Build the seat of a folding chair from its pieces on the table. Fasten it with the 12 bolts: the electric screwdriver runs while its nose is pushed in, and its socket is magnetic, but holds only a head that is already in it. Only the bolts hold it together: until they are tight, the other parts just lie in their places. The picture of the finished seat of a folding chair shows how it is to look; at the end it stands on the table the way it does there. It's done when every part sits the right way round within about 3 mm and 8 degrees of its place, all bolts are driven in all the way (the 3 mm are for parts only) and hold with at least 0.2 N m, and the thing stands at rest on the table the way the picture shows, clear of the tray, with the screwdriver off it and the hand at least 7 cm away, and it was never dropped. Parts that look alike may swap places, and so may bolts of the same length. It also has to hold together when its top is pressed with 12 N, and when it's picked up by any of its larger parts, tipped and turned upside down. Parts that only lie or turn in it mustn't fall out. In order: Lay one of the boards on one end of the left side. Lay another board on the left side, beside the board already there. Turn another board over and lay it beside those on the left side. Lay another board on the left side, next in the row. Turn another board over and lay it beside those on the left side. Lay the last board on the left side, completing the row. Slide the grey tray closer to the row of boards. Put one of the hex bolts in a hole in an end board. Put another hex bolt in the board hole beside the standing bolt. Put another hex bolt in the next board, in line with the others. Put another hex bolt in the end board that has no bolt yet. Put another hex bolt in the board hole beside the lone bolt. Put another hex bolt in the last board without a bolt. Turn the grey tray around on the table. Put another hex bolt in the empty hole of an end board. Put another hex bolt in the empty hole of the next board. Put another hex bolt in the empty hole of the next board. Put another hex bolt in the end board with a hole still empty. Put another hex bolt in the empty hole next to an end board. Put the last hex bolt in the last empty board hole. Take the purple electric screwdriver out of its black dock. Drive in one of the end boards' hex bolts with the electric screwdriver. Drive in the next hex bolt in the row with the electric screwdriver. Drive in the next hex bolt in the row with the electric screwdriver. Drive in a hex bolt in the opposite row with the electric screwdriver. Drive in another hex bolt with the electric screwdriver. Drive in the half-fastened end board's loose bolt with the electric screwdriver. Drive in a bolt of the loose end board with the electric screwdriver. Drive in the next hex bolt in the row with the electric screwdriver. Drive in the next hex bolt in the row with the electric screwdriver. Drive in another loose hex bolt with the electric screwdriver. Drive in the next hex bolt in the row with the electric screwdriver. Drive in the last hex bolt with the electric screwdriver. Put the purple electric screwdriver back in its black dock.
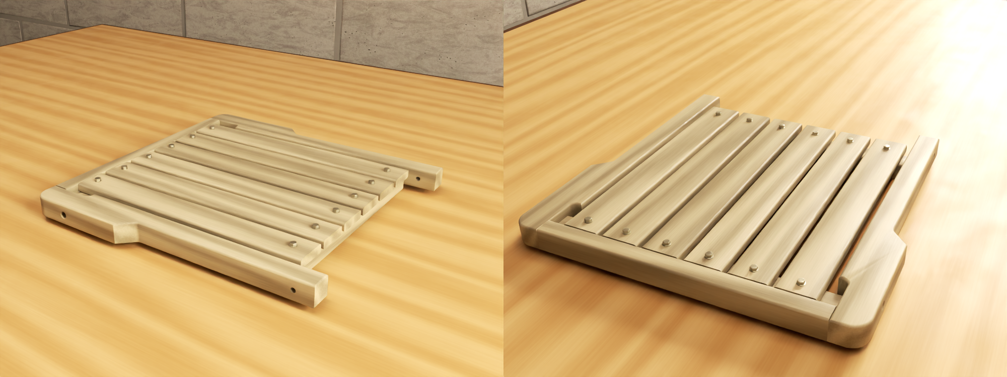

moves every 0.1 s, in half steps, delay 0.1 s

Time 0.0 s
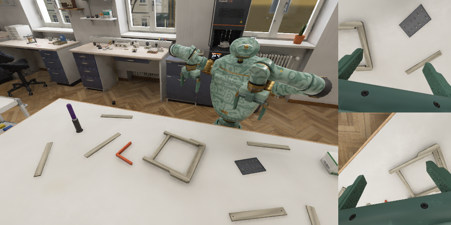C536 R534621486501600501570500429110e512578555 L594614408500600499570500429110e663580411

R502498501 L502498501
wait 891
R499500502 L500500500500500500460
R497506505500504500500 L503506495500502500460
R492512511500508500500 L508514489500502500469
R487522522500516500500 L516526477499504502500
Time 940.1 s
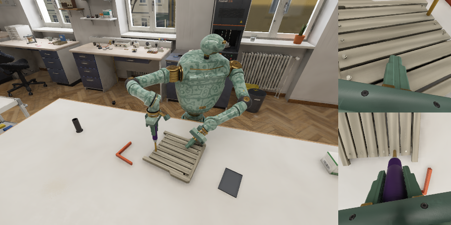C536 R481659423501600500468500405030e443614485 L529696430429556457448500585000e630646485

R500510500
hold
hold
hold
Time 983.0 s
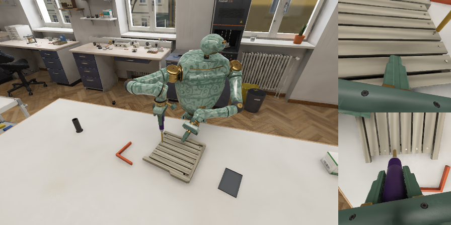C536 R490656440502600500468501405030e440619490 L523696443443556440427500569000e624663496

R500508500
R500508500
R500510500
R500508500
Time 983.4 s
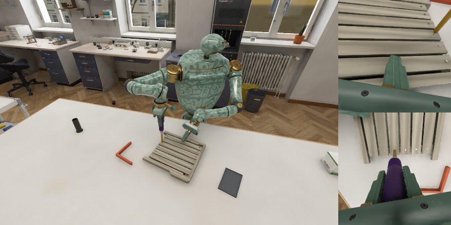C536 R489657440502600499468500405030e440619491 L523696443443556440427500569000e624663496

hold
R500506500
R500508500
hold
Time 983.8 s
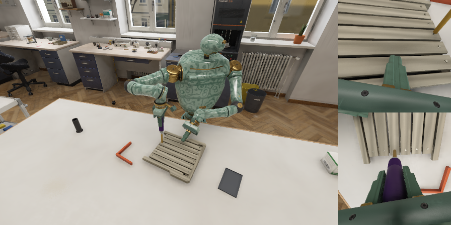C536 R489658440502600500468500405030e440619491 L523696443443556440427500569000e624663496

hold
R500508500
hold
hold
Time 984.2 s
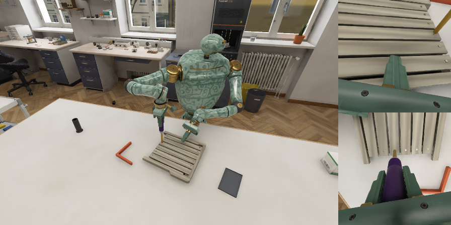C536 R489658440502600500468500405030e440619491 L523696443443556440427500569000e624663496

R501508498
hold
hold
hold
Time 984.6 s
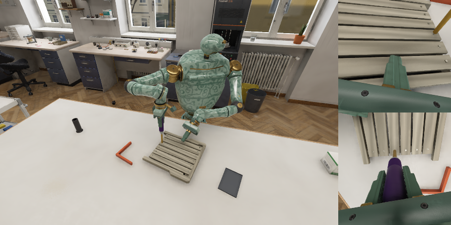C536 R490658440502600500468500405030e440619491 L523696443443556440427500569000e624663496

hold
hold
hold
hold
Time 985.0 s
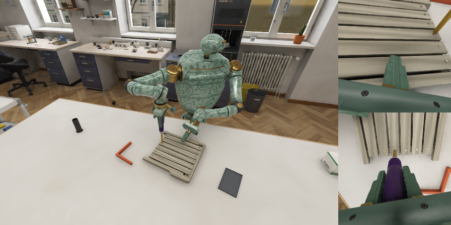C536 R490658440502600500468500405030e440619491 L523696443443556440427500569000e624663496

hold
R500506500
hold
hold
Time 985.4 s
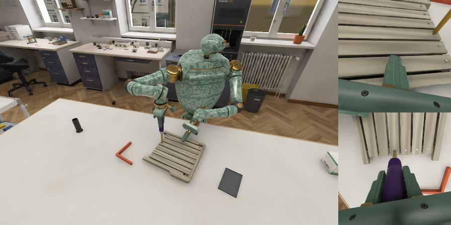C536 R489658440502600500468500405030e440619491 L523696444443556440427500569000e624663496

hold
hold
hold
hold
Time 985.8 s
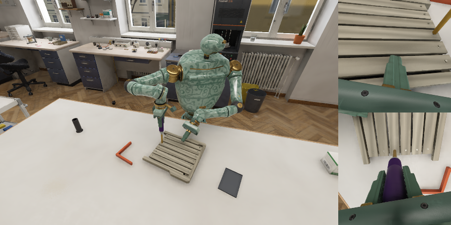C536 R489658440502600500468500405030e440619491 L523696444443556440427500569000e624663496

hold
R500508500
hold
R500508500
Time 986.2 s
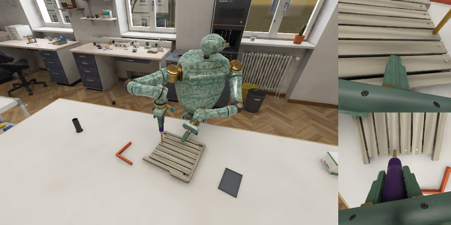C536 R489659440502600500468500405030e440619491 L523696444443556440427500569000e624663496

hold
R501508498
hold
R500510500
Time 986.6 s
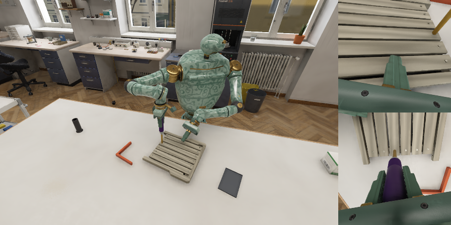C536 R490659440502600500468500405030e440620491 L523696444443556440427500569000e624663496

hold
hold
hold
hold
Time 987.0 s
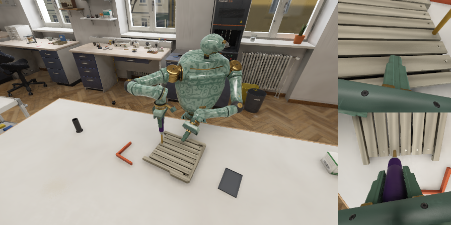C536 R489659440502600500468500405030e439620491 L523696444443556440427500569000e624663496

R500510500
hold
hold
hold
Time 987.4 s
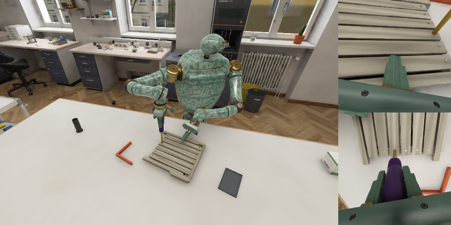C536 R489660440502600500468500405030e439620491 L523696444443556440427500569000e624663496

hold
R501510498
hold
hold
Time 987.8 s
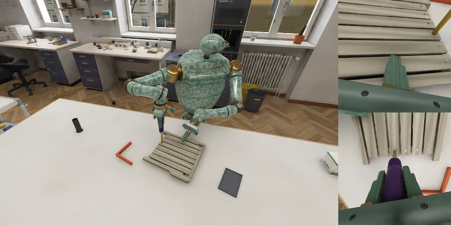C536 R490660440502600500468500405030e440620491 L523696444443556440427500569000e624663496

hold
hold
hold
hold
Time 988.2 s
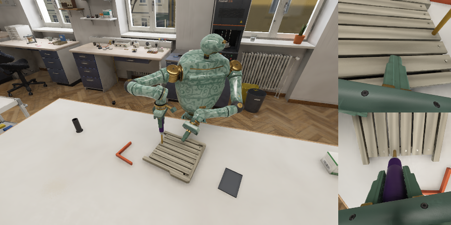C536 R490660440502600500468500405030e440620491 L523696444443556440427500569000e624663496

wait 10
R500508500
R499500502
R499490502
R502474501
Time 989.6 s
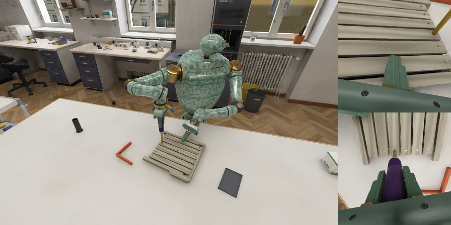C536 R489659440502600499468500405030e439619491 L523696444443556440427500569000e624663496

R507460500
R518456491 L503510500
R534468480
R556484466
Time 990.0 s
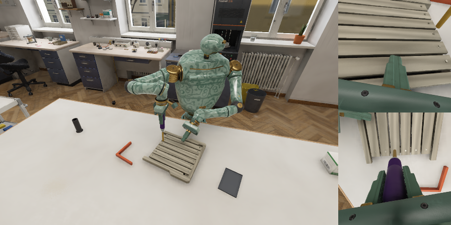C536 R495651438502600500468501405030e443619486 L523696443443556440427500569000e624663496

R576494458e552500429 L502512501
R588500451e559490429
R587502448
R584500449e568486440
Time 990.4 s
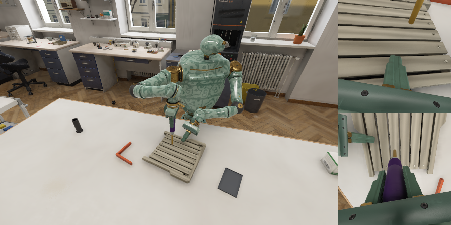C536 R511651428502600501468501405030e456618471 L523696443443556440427500569000e624663495

R584502449
R584500449
R582502452
R576504458
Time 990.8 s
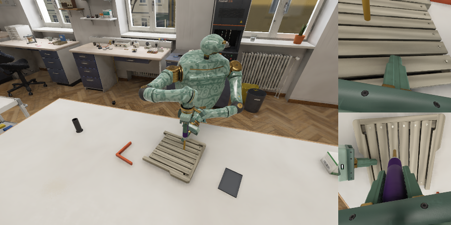C536 R529651418501600501468501405030e472616459 L523696443443556440427500569000e624663495

R564506467
R543508481 L502510501
R519508494
R506504499 L502512501
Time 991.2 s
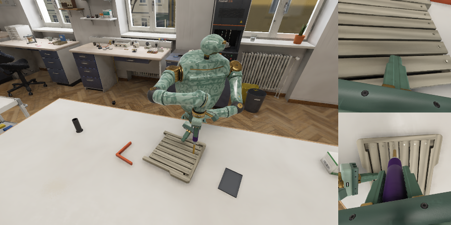C536 R538653413502600500468501405030e482616455 L523696443443556440427500569000e624663495

hold
hold
hold
hold
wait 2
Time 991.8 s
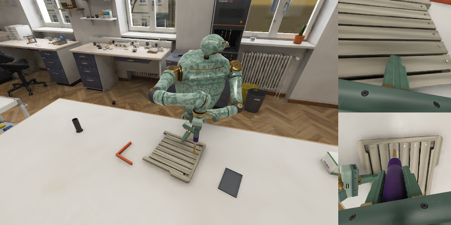C536 R539653413502600500468501405030e482616455 L523696443443556440427500569000e624663495

hold
hold
hold
hold
L502510501
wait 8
R506502499
R511508498
R512512496
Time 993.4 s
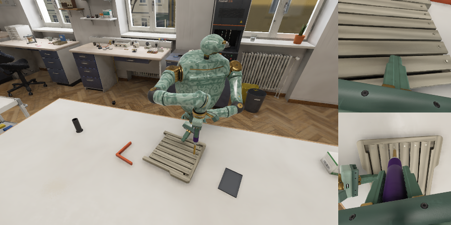C536 R540654413502600500468501405030e483617455 L523696443443556440427500569000e624663495

R509510497
R507510497
R503510500
R500512500
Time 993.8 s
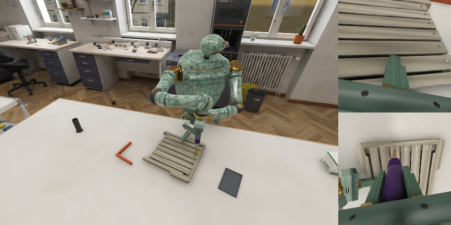C536 R541657412502600500468501405030e484618455 L523696443443556440427500569000e624663495

R499510502
R500512500
R500510500
R500510500 L502512501
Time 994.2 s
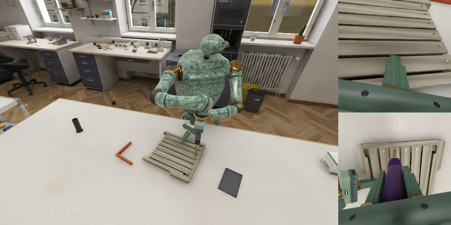C536 R541658413502600500468500405030e484619455 L523696443443556440427500569000e624663495

hold
hold
R500510500
hold
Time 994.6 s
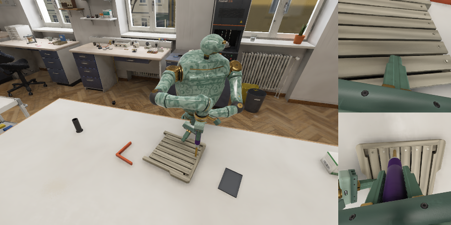C536 R541658413502600500468500405030e484619455 L523696443443556440427500569000e625663495

R500510500
R498510499
hold
R500510500
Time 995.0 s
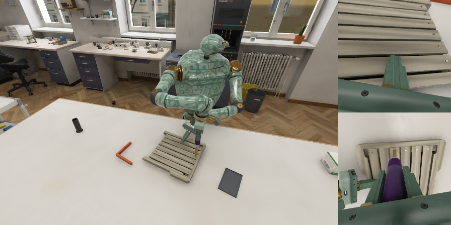C536 R541658413502600500468500405030e484619455 L523696443443556440427500569000e625663495

R500510500
hold
hold
hold
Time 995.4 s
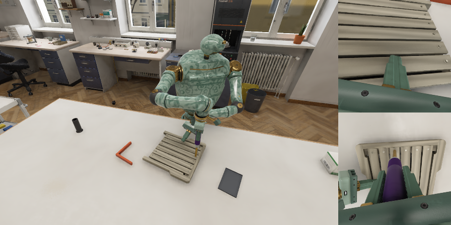C536 R541659413502600500468500405030e484619455 L523696443443556440427500569000e625663495

hold
Re486444502
hold
hold
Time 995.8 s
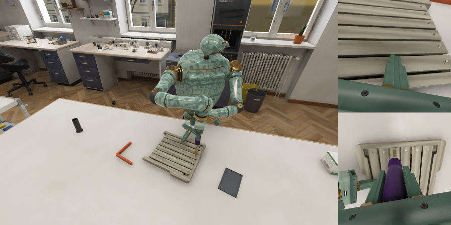C536 R541659412502600500468500405030e483612455 L523696443443556440427500569000e625664495

L500512500
hold
hold
hold
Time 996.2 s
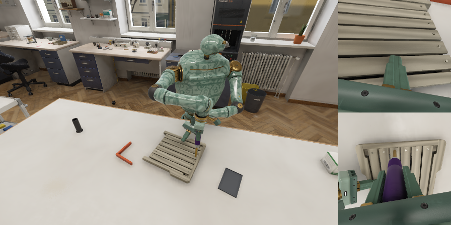C536 R541659413502600499468500405030e483612455 L523696444443556440427500569000e624664495

hold
hold
hold
hold
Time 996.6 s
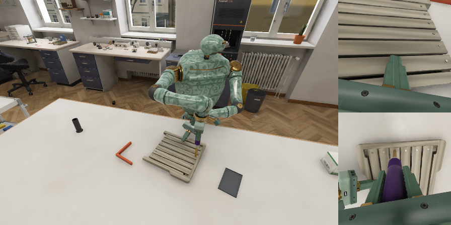C536 R541659413502600499468500405030e483612455 L523696444443556440427500569000e624664495

R497510500
R497512500
hold
R500510500
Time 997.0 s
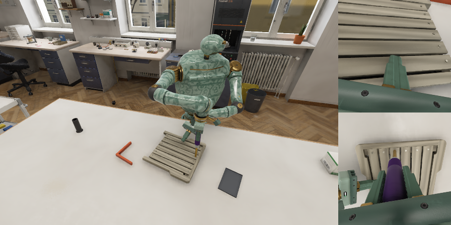C536 R541659413502600499468500405030e482612455 L523696444443556440427500569000e624663495

hold
R500510500
R498512499
hold
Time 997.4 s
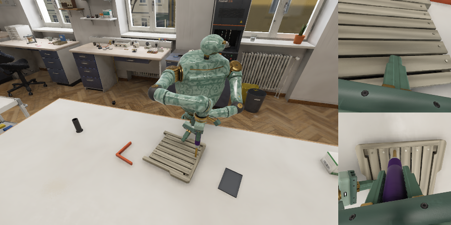C536 R541659413502600499468500405030e483612455 L523696444443556440427500569000e624663495

hold
hold
hold
R499512502
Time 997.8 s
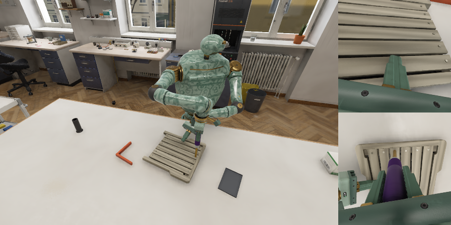C536 R541660412502600500468500405030e483612455 L523696444443556440427500569000e624663495

hold
hold
R498512499
hold
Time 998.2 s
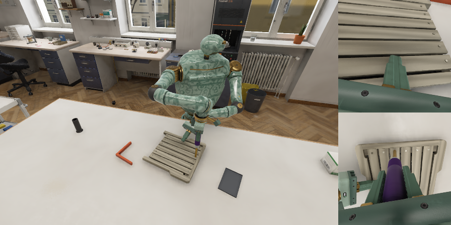C536 R541660413502600499468500405030e482612455 L523696444443556440427500569000e624663495

hold
hold
hold
hold
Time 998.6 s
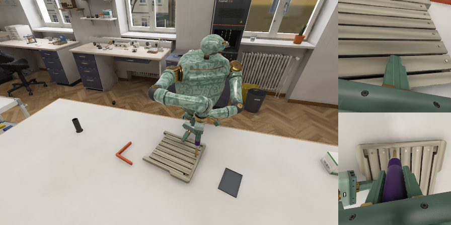C536 R541660413502600499468500405030e482612455 L523696444443556440427500569000e624663495

hold
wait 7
Re498464503
hold
R497512500
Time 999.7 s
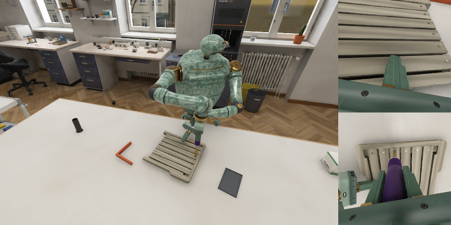C536 R541660413502600499468500405030e482607455 L523696444443556440427500569000e624663495

hold
R498512499502500501500
R498508499
R498500499
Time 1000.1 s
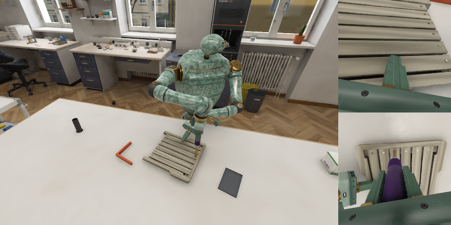C536 R542660413502600499468500405030e482607455 L523696444443556440427500569000e624663495

R498484499
R499474502
R501468508
R507472517
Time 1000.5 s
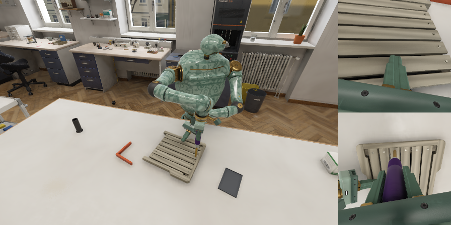C536 R542655413502600500468500405030e483604456 L523696443443556440427500569000e624663495

R512484521
R513494524
R511498520
R508500513
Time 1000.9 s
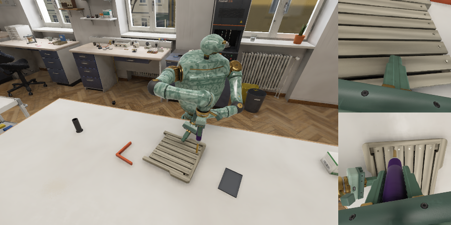C536 R544653418502600500468500405030e482603456 L523696443443556440427500569000e624663495

hold
hold
hold
hold
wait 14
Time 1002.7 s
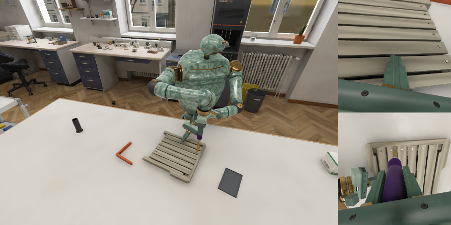C536 R545654418502600500468500405030e482604456 L523696443443556440427500569000e624663495

hold
R500500503
R504504508
R506508512
R506510512
R506510509
